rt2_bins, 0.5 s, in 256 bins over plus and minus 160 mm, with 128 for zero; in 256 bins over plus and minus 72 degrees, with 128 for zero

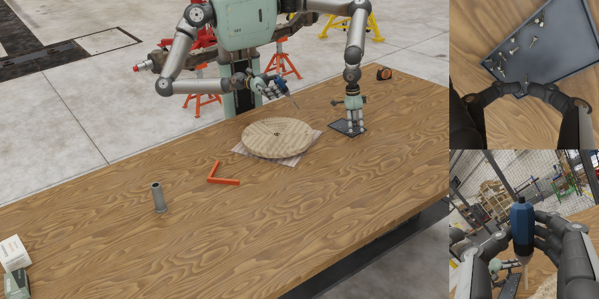R 568 -16 1039, 86 50 14, 50 -74 -46, 25, tips 0 -23 145, 23 21 147, 0 20 146, -23 18 145. L 590 313 784, 13 2 -99, -91 40 -11, 7, tips 0 13 129, 23 -102 129, 0 -11 131, -23 -103 129. Base. Camera 2112 -591 1801, -83 17 -53, 27 96 -11

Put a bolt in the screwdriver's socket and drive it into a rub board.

0 128 128 128 128 128 128 235 128 128 128 128 128 128 128 128 128 128 128 128 128 128 114 128 128 130 242 128 128 128 128 128 128 128 128 128 128 128 128 128 128 128
